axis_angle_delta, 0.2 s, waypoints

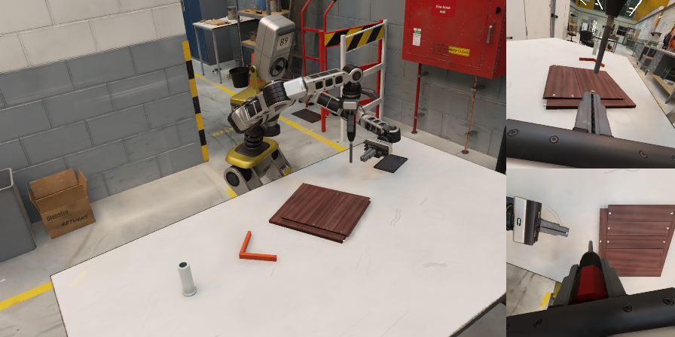R 471 -72 295, 0 0 -100, 29 -96 0, 32. L 494 5 123, -23 -96 -14, -97 23 0, 2. Base. Camera 1095 -1467 982, -55 68 -49, 81 58 -11

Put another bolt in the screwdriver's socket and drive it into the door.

right position: 1.0 3.2 1.9; rotation: 0.00 0.00 -1.00 0.5; gripper: 0.0
left position: 0.0 0.0 0.0; gripper: 0.0
